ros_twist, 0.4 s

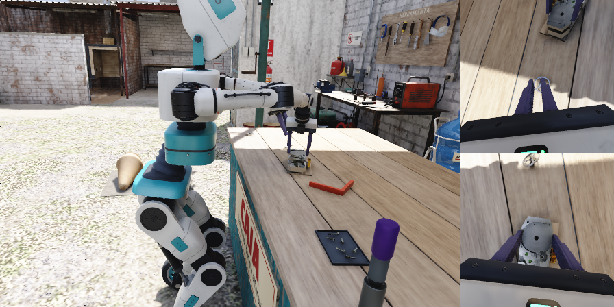R 518 162 63, 7 29 -96, 97 -23 0, 74. L 515 397 93, 35 -38 -86, -89 -42 -17, 17. Base. Camera 166 -1172 479, 2 95 -31, 100 -2 3

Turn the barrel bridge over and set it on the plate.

right_twist: {linear: {x: 0.004, y: -0.001, z: -0.021}, angular: {x: 0.03, y: 0.10, z: -0.02}}
right_gripper: {position: 0.064}
left_twist: {linear: {x: 0.000, y: 0.000, z: 0.000}, angular: {x: 0.00, y: 0.00, z: 0.00}}
left_gripper: {position: 0.017}
cmd_vel: {linear: {x: 0.000, y: 0.000}, angular: {z: 0.000}}
